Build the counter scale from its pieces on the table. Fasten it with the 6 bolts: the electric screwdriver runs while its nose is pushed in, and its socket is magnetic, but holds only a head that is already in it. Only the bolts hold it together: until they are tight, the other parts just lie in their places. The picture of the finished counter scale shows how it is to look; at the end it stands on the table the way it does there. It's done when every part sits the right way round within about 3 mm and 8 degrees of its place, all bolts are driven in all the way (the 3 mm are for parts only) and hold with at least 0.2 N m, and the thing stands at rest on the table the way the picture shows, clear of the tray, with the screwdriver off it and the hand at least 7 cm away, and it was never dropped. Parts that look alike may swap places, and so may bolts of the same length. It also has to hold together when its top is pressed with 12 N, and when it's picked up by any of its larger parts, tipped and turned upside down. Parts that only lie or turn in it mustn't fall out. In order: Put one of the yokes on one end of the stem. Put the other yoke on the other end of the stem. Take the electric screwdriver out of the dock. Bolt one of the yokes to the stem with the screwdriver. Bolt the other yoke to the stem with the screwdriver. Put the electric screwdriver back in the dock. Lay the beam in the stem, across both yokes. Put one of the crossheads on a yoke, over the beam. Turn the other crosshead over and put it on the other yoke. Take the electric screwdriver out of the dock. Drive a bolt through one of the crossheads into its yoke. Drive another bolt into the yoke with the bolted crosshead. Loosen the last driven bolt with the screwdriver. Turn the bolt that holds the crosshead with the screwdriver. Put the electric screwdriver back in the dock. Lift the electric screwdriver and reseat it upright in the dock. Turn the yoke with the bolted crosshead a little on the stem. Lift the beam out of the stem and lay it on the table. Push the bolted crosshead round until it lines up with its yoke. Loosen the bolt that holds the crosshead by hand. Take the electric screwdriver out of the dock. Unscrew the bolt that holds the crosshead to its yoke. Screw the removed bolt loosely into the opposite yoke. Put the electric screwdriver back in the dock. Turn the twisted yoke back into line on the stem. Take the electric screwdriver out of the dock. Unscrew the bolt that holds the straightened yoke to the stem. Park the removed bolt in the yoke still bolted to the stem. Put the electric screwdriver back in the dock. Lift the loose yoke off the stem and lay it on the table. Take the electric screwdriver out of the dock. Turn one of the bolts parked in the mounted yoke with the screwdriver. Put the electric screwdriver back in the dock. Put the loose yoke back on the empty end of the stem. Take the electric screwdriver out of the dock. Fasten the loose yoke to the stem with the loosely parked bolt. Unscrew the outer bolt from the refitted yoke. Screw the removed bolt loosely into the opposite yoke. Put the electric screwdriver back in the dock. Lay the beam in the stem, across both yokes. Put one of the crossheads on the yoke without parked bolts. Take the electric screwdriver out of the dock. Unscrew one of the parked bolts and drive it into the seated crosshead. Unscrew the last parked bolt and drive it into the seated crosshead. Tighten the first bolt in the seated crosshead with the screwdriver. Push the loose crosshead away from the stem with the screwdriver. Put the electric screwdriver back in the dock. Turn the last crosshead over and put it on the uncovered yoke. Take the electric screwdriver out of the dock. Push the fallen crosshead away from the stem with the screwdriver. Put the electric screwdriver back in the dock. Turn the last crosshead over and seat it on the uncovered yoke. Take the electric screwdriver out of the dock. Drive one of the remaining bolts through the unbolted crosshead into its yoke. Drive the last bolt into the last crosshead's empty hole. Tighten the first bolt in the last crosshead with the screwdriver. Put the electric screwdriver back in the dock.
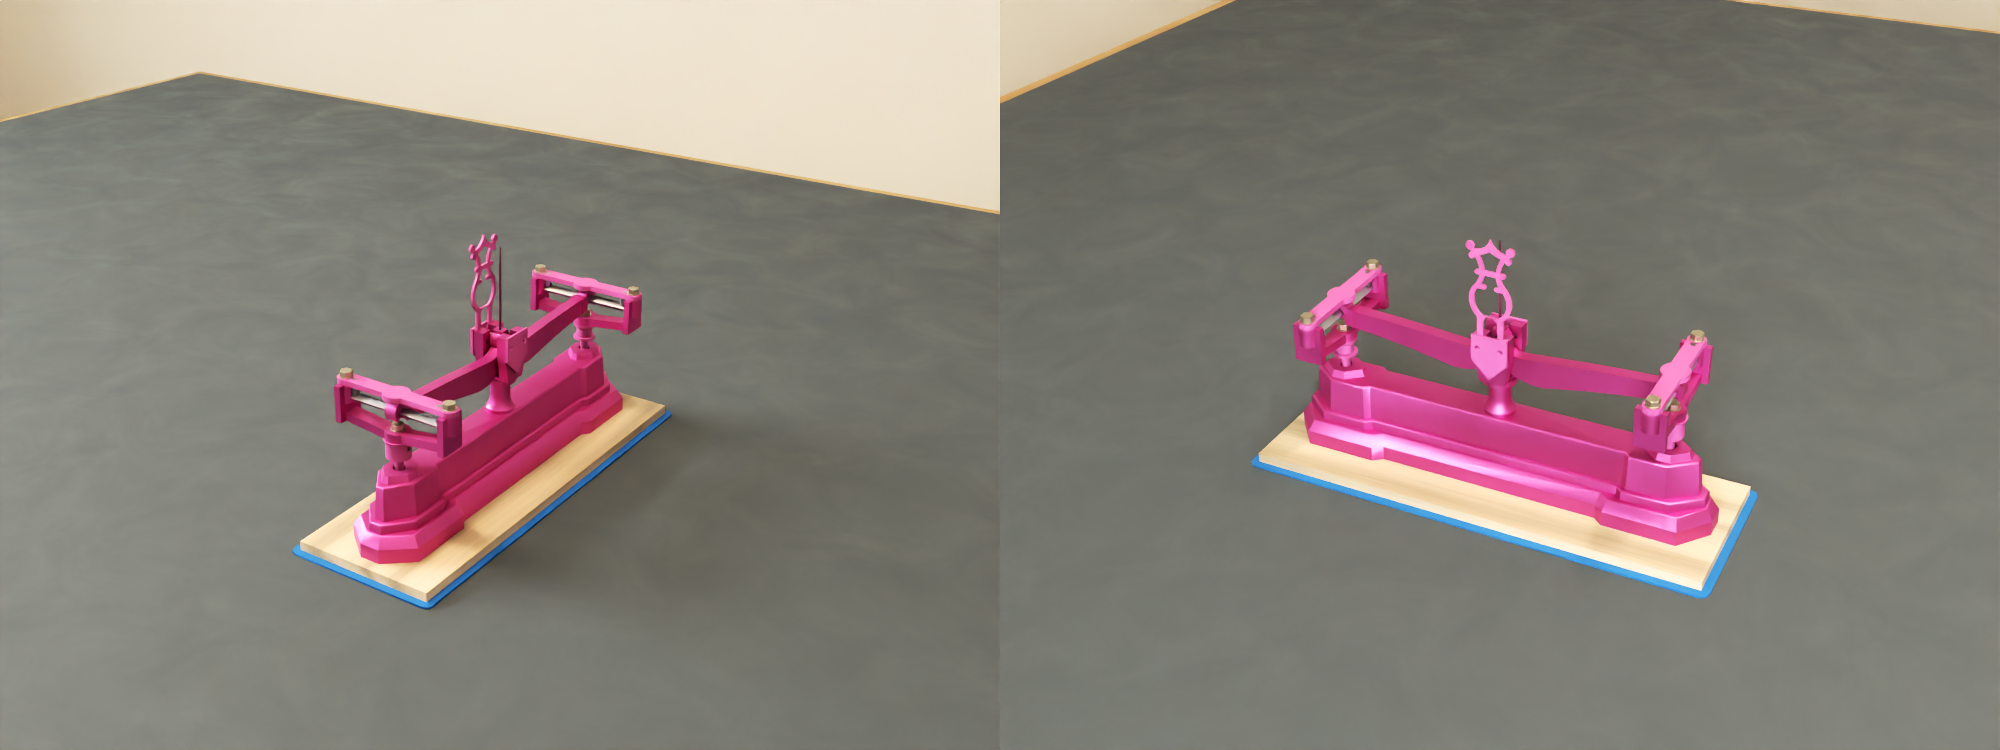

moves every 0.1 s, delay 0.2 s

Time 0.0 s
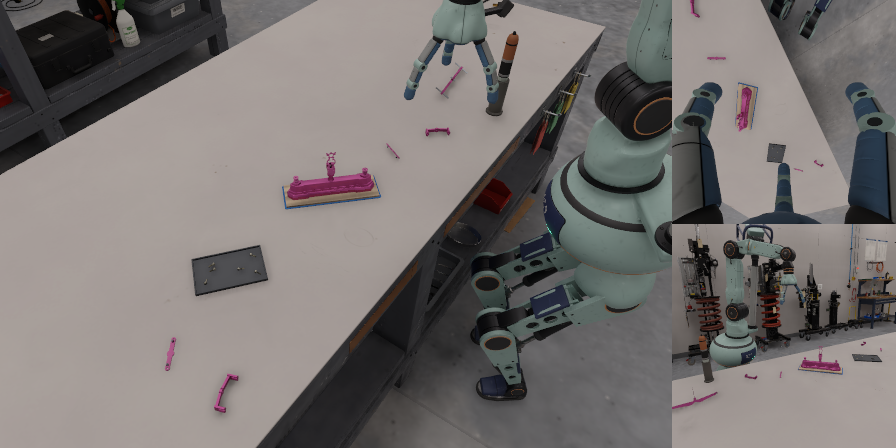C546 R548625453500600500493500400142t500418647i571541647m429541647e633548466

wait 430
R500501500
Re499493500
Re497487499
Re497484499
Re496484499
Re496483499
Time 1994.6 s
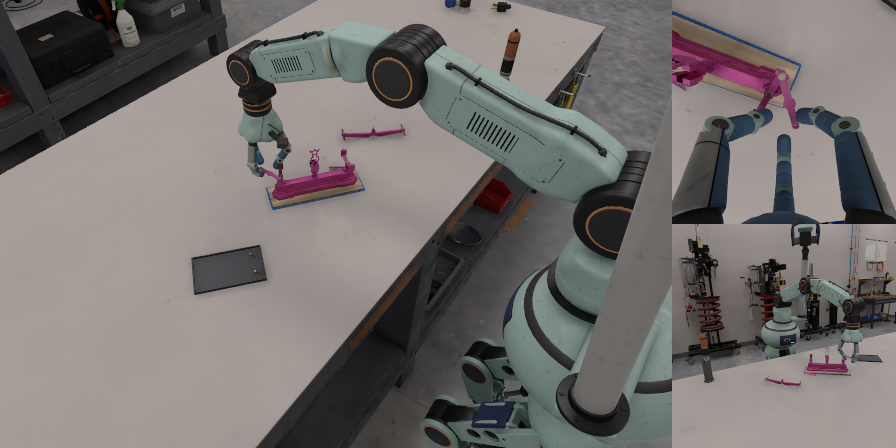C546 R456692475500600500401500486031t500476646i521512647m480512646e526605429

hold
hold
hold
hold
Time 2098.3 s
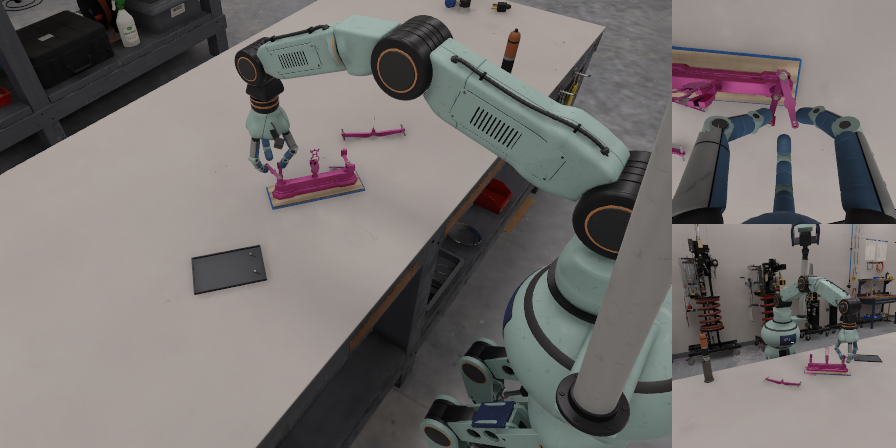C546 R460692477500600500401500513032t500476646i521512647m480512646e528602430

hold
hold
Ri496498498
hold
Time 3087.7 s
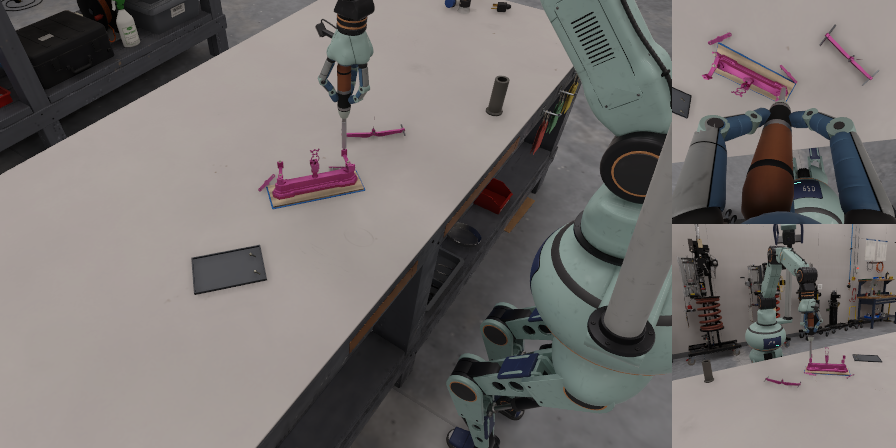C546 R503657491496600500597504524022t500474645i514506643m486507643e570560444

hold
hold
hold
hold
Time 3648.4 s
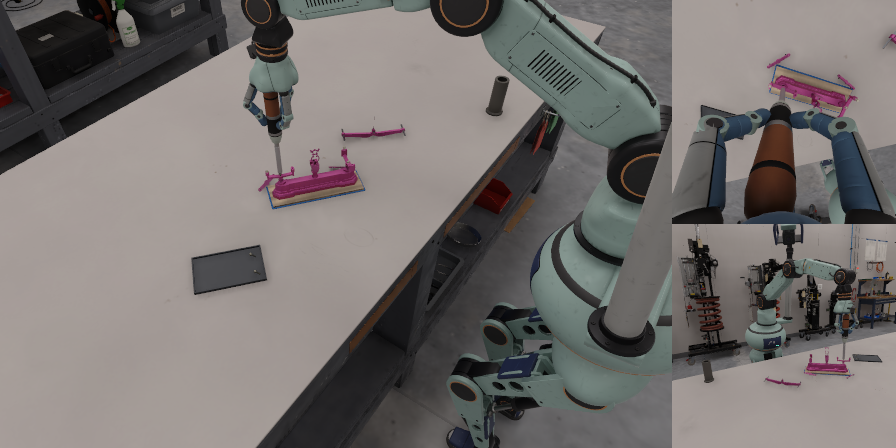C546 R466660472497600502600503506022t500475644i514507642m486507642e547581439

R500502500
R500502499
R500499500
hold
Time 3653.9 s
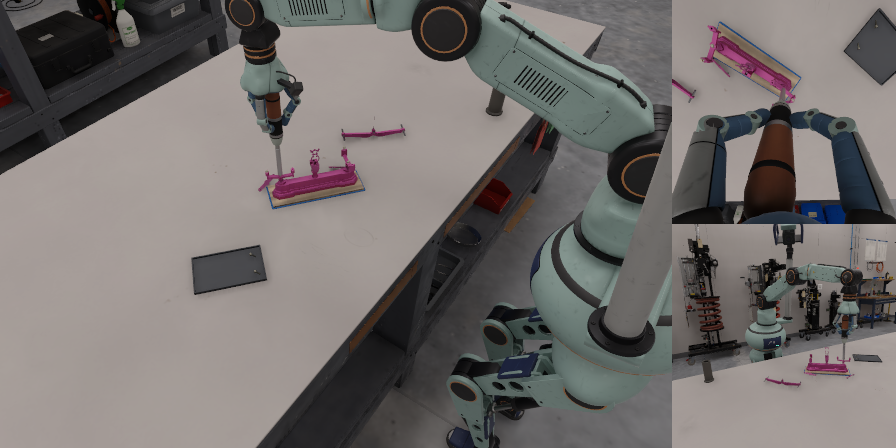C546 R463661471504600500413503451022t500475644i514507642m486507642e542590439

R502499499500455500500
R503499499500455499500
R503499499501456500500
R502499499501456500500
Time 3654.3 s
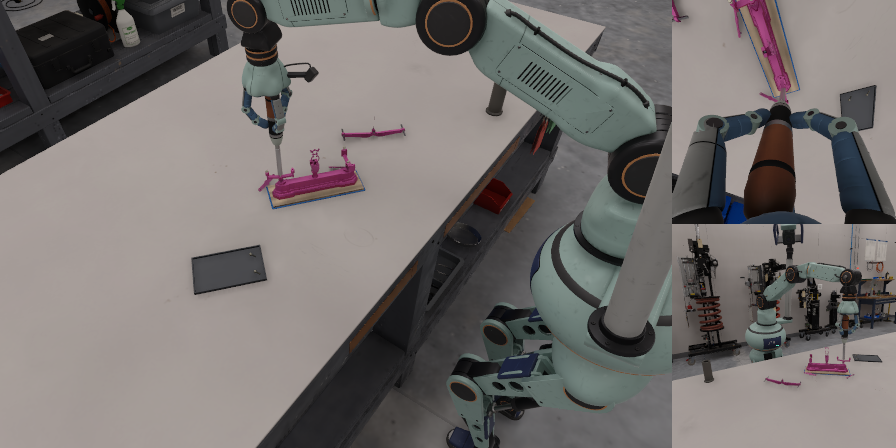C546 R464661470503600502463503407022t500475644i514507642m486507642e543587438

R502500500500456500500
R502500501500463500500
R501500501500472500500
R501500500500484500500
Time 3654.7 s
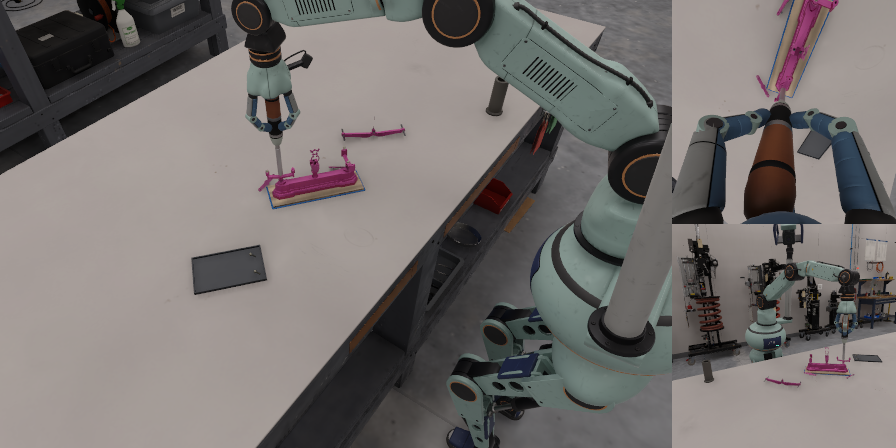C546 R465661470501600504526504403022t500475644i514507642m486507642e545583438

R500500500500494500500
hold
hold
hold
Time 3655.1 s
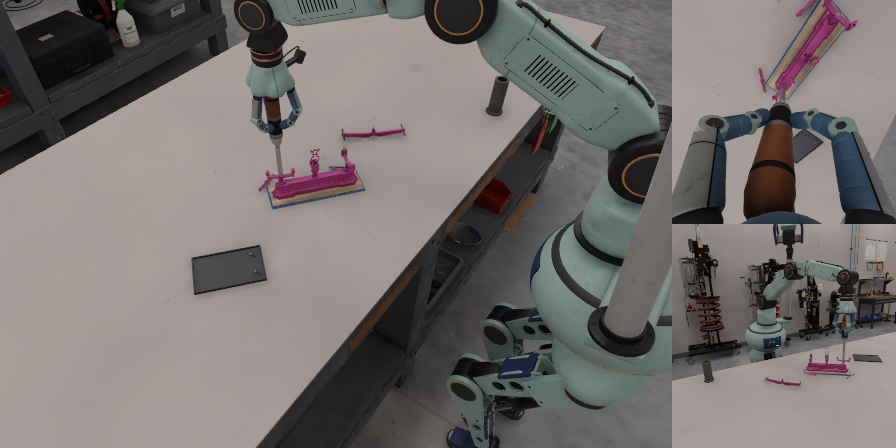C546 R465661470500600504540503408022t500475644i514507642m486507642e545583438

hold
hold
hold
hold
hold
hold
hold
Ri481483485
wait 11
R500499500
R500498500m519483484
R500496500
R500492500
R500489500
R500487499
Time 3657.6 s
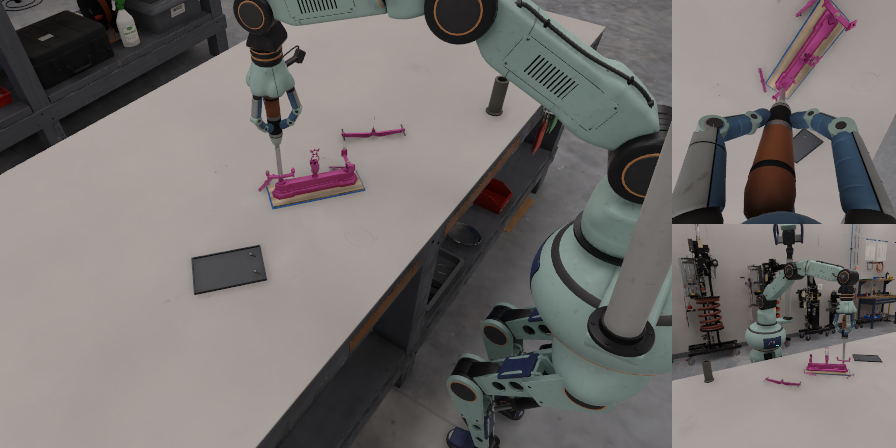C546 R465660470500600504539503408022t500475644i514507642m486507642e546583438

R500487499
R500488499501499500500
R500491499
R499494499
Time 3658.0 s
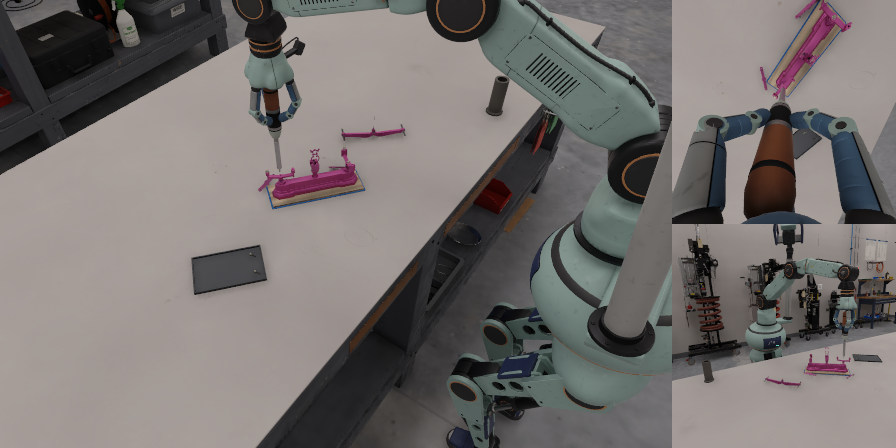C546 R465655470500600504540503408022t500475644i514507642m486507642e546581437

hold
R500499500
hold
hold
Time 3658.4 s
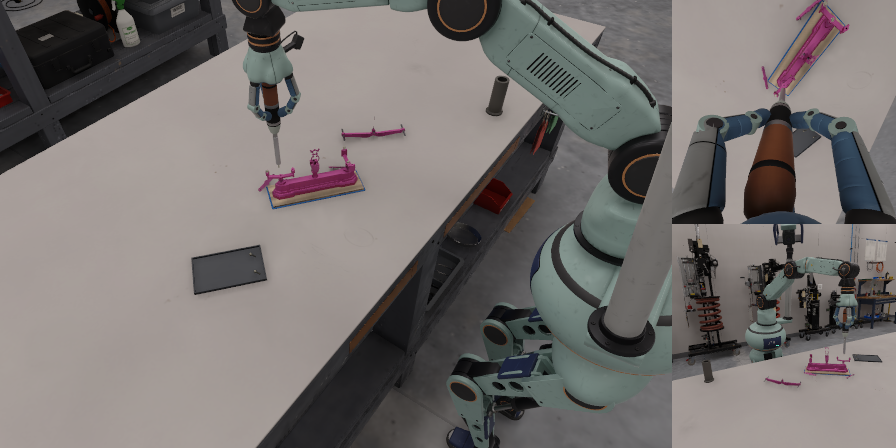C546 R465653470500600505540504409022t500475644i514507642m486507642e546581437

hold
hold
hold
hold
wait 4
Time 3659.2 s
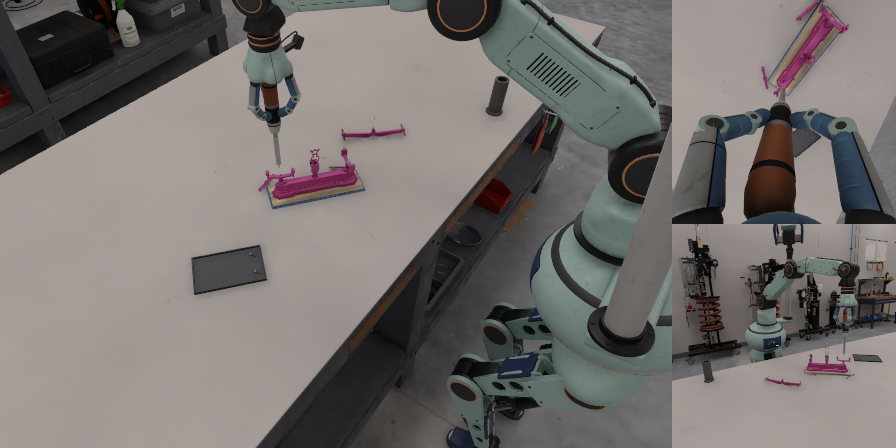C546 R465653470500600504540504409022t500475644i514507642m486507642e546581437

hold
hold
hold
hold
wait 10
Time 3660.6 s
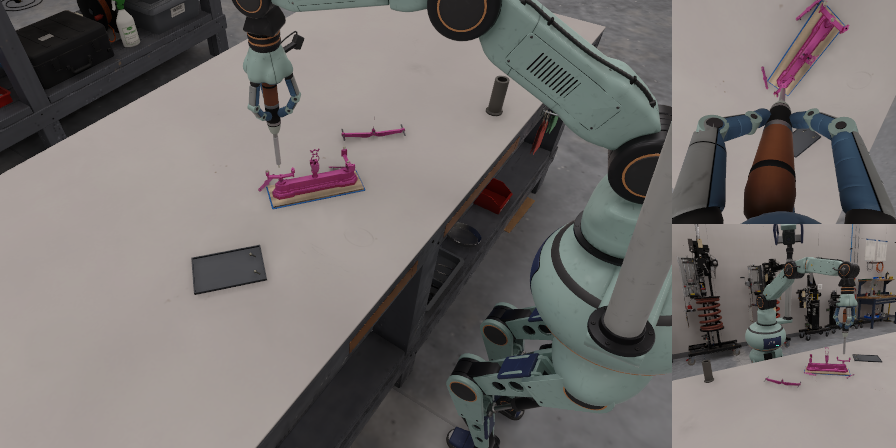C546 R465653470500600504540504409022t500475644i514507642m486507642e546581437

Ri481483484
hold
hold
hold
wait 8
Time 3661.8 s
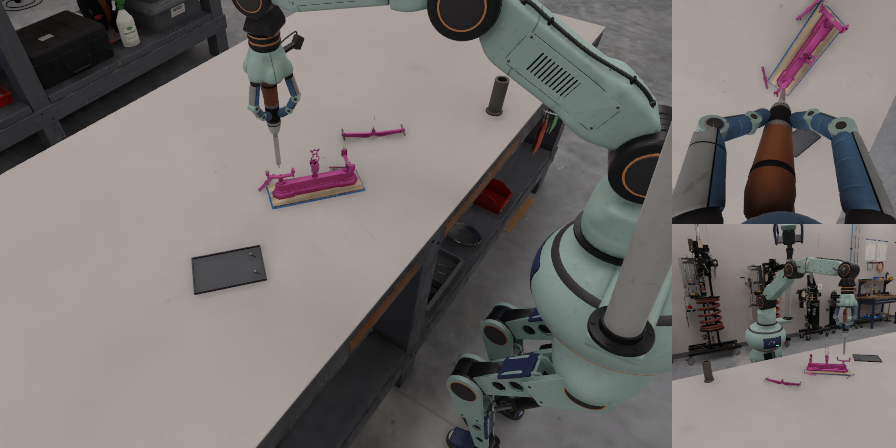C546 R465653470500600504540504409022t500475644i514507642m486507642e546581437

hold
hold
hold
hold
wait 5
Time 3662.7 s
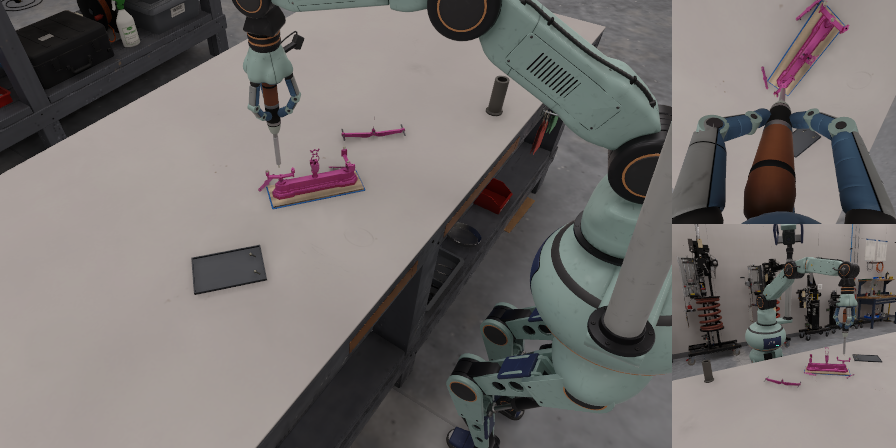C546 R465653470500600504540504409022t500475644i514507642m486507642e546581437

hold
hold
hold
hold
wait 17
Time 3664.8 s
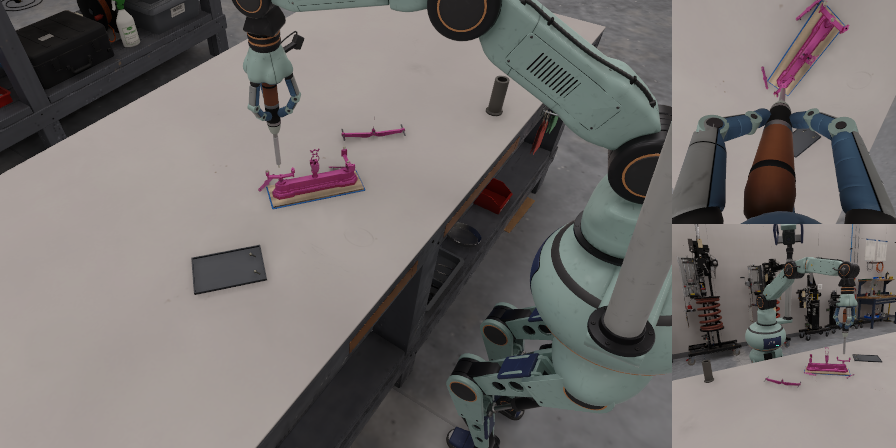C546 R465653470500600504540504409022t500475644i514507642m486507642e546581437

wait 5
R501498500
R503493500501502501500
R506486500501504502500t500529484
R513478500501507503500
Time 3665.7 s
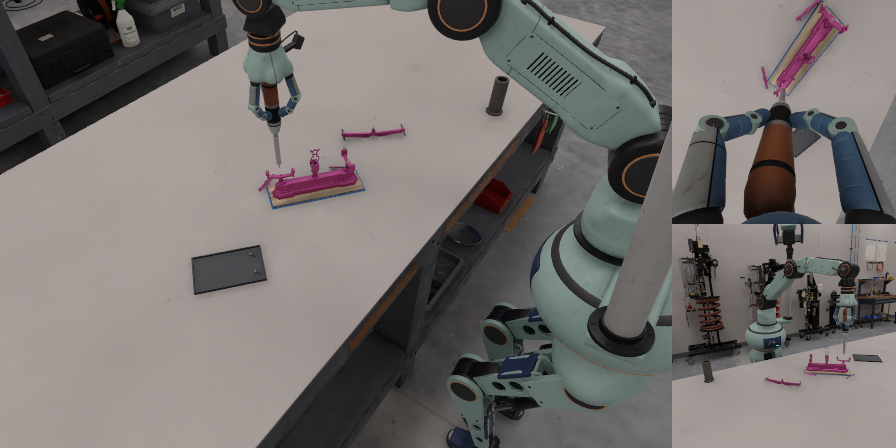C546 R465652470500600505539505408022t500475644i514507642m486507642e547580437

R521472501500510503500
R530469501500512503500t500528484
R537470502501514503500
R543478504500516501500
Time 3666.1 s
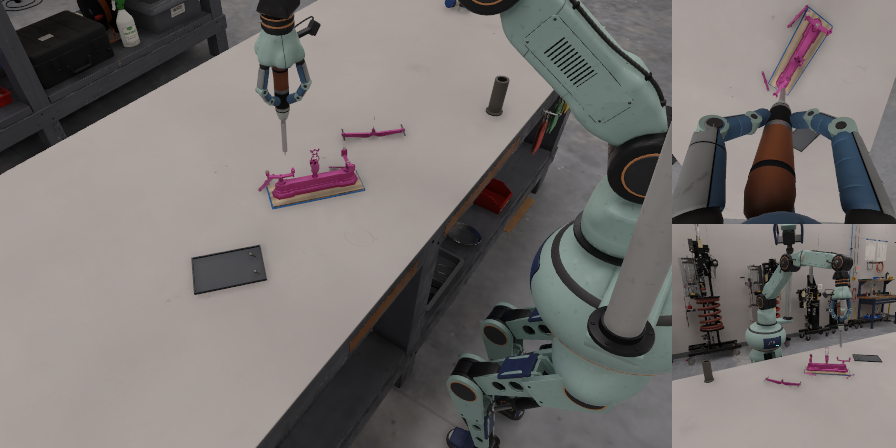C546 R474641470496600506526507404022t500475644i514507642m486507642e557567435

R546489505499517499500
R545503506499518498500
R542514506498518497500
R533521507498516496500
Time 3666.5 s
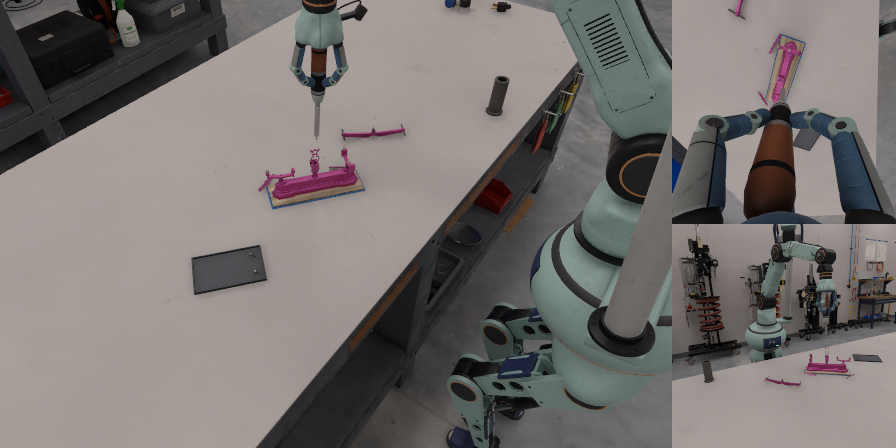C546 R493637473497600507500507400022t500475644i514507642m486507642e572553432

R523524506498513496500
R512521504499509497500
R505515502500506498500
R503508500500503499500
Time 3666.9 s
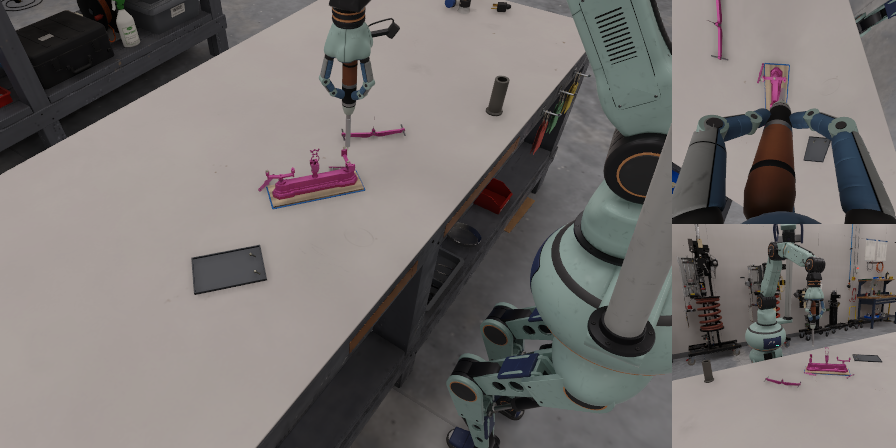C546 R504646475502600504480505402022t500475644i514507642m486507642e575552434

R501502500
hold
hold
hold
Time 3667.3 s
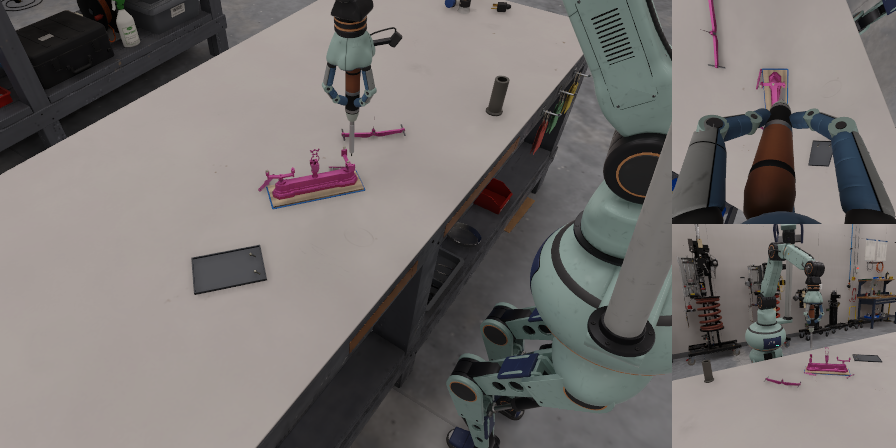C546 R505649475503600504478505403022t500475644i514507642m486507642e574553434

hold
hold
hold
hold
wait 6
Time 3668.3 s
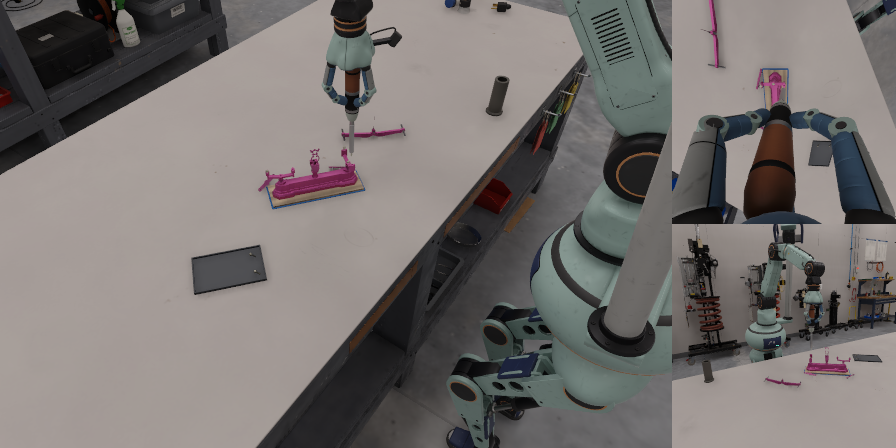C546 R505649475503600504478505403022t500475644i514507642m486507642e574553434

hold
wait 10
R500500500
R500501500
R500503500
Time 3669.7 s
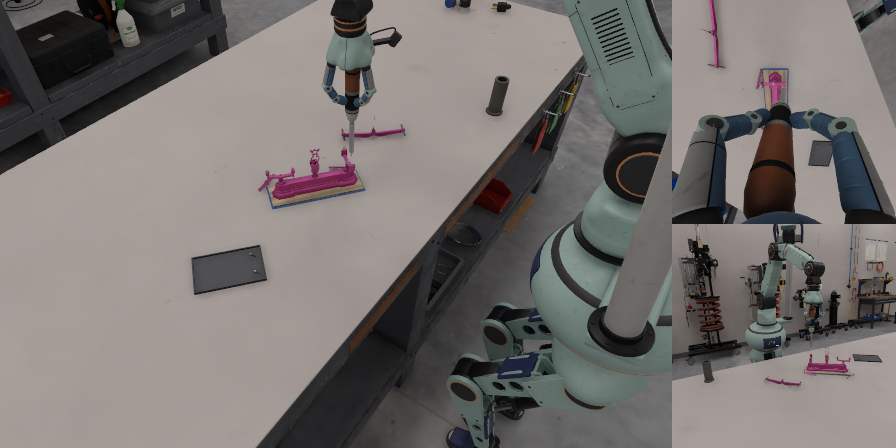C546 R505649475503600504478505403022t500475644i514507642m486507642e574553434

R501504500
R501504500
R501504500
R501505501
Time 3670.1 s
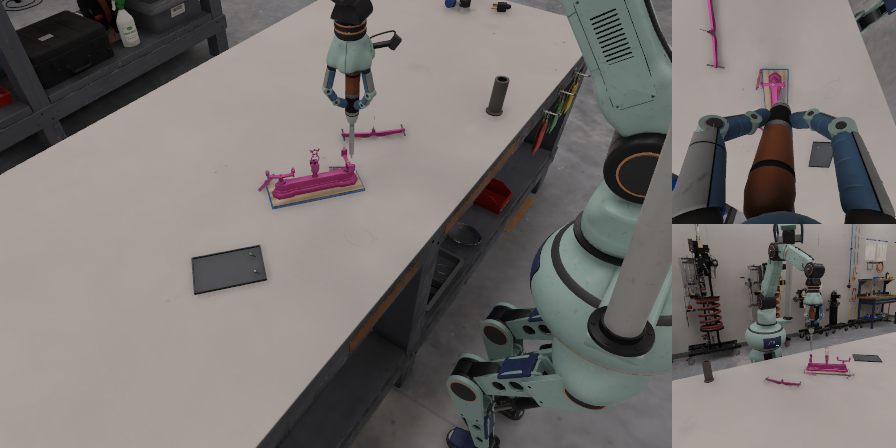C546 R505651475503600504478505403022t500475644i514507642m486507642e574553435

R500505501
R500504501
R500504500
R500504500
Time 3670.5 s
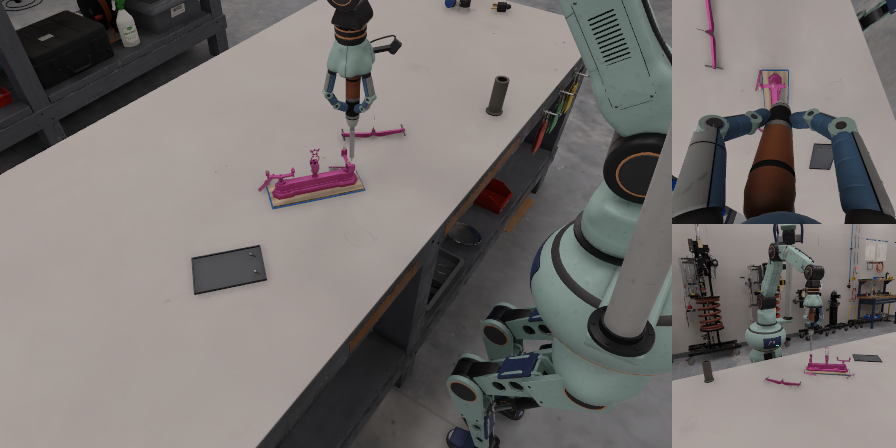C546 R505653476503600504478505403022t500475644i514507642m486507642e573554435

R500504500
R500503500
R500503500
R500503500
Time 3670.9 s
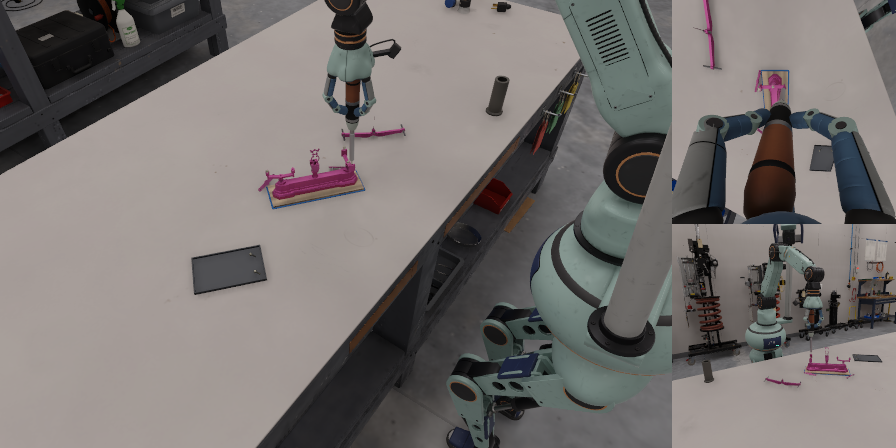C546 R505655476503600504478505403022t500475644i514507642m486507642e572555436

R500502500
hold
R500499500t500529484
hold
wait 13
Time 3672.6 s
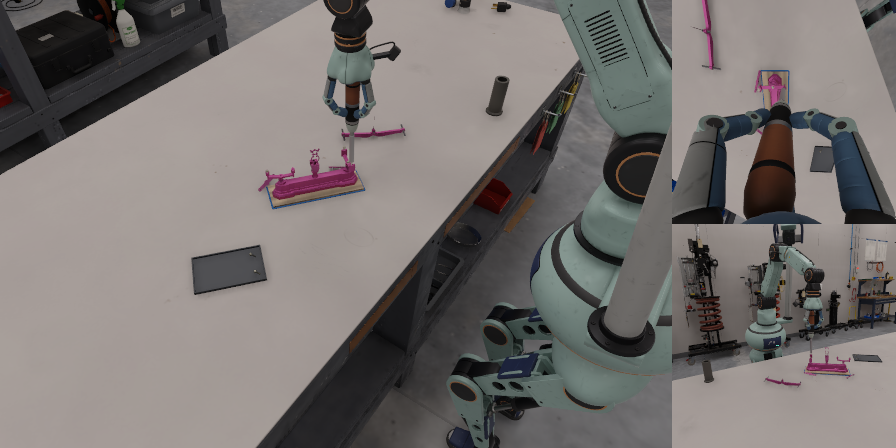C546 R505656476503600504478505403022t500475644i514507642m486507642e572555436

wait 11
R501496499
R501495500
R500496500
hold
R500500500
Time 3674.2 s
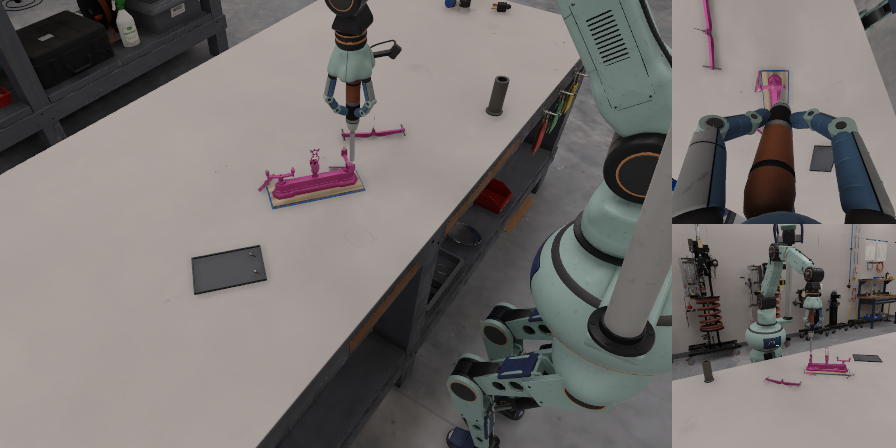C546 R505655476503600504478505403022t500475644i514507642m486507642e572555436

R500501500
R500502500
R500502500
R500502500
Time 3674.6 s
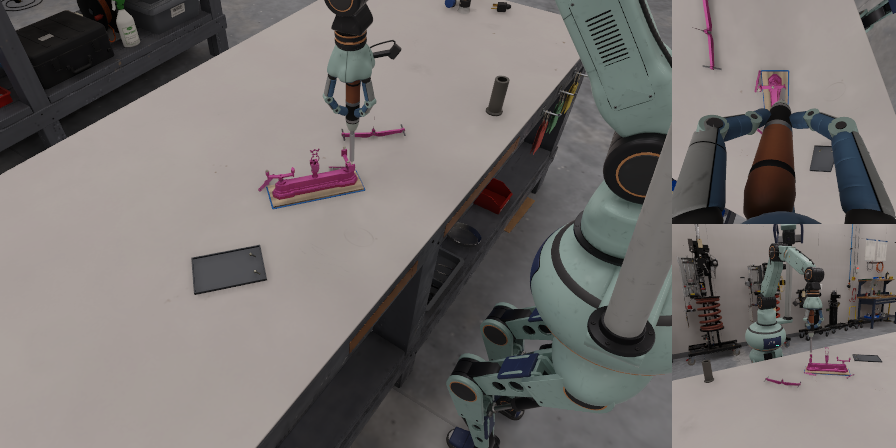C546 R505655476503600504478505403022t500475644i514507642m486507642e572555436

R500501500
R500499500t500528484
hold
Rt500529484
hold
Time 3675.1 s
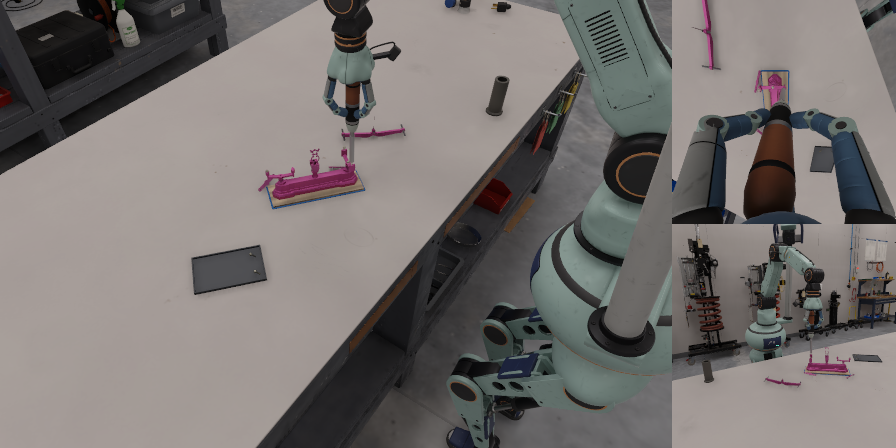C546 R505656476503600504478505403022t500475644i514507642m486507642e572555436

hold
hold
hold
hold
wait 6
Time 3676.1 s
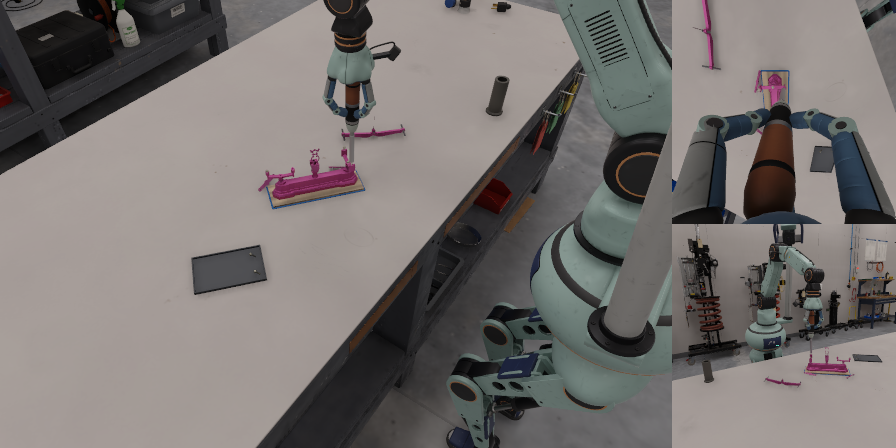C546 R505656476503600504478505403022t500475644i514507642m486507642e572555436

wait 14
R501497500
R501494500
hold
hold
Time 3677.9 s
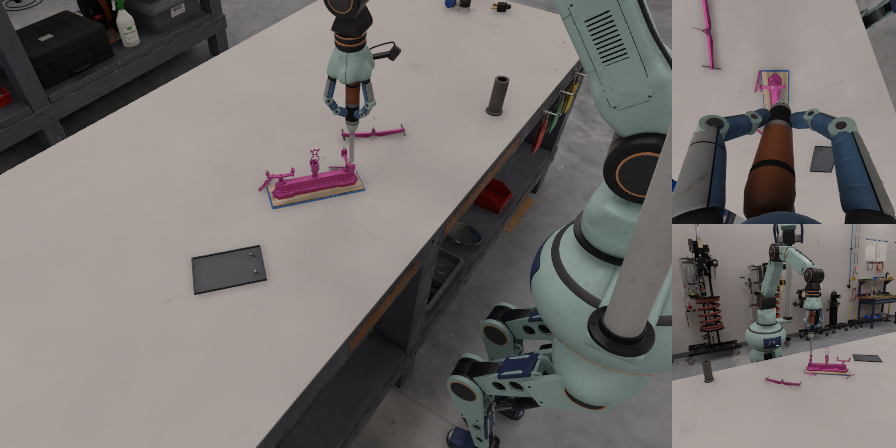C546 R505655476503600504478505403022t500475644i514507642m486507642e572555436

R499501500
R499502500
R500502500
R501502499
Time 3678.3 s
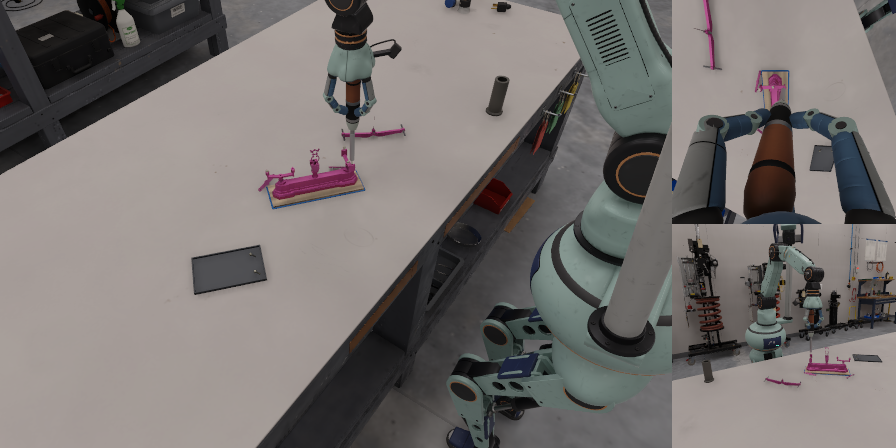C546 R505655476503600504478505403022t500475644i514507642m486507642e572555436

R501502500
R500501500
R500499500
Rt500528484
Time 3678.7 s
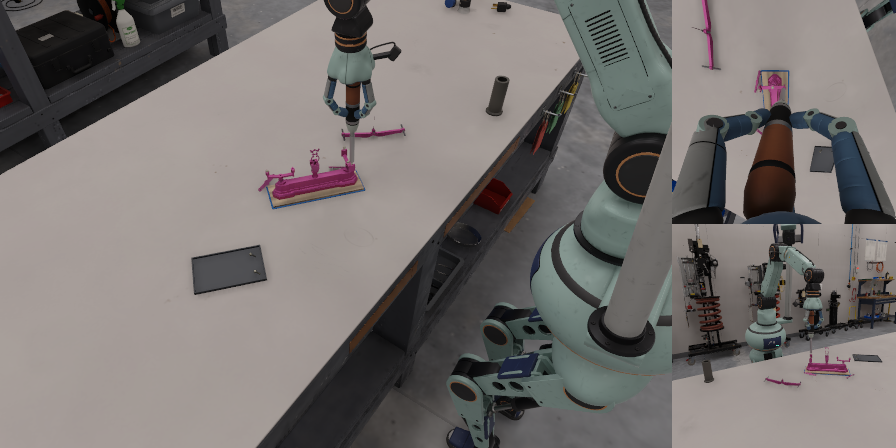C546 R505656476503600504478505403022t500475644i514507642m486507642e572555436

hold
Rt500529484
hold
hold
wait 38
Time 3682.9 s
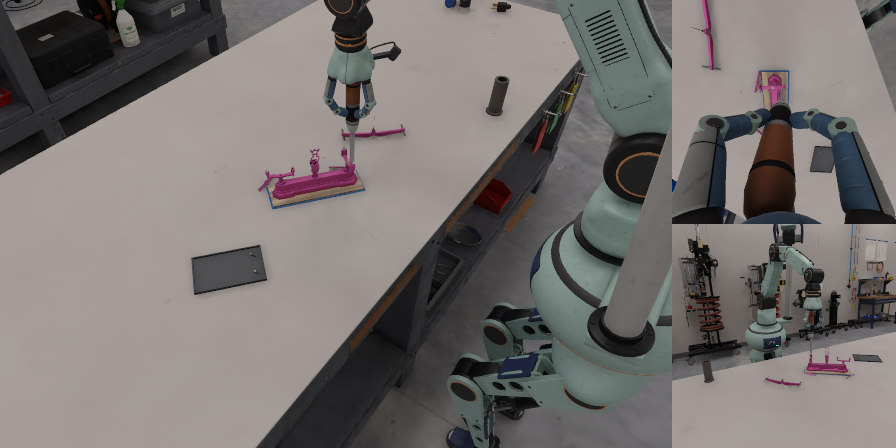C546 R505656476503600504478505403022t500475644i514507642m486507642e572555436

hold
hold
hold
hold
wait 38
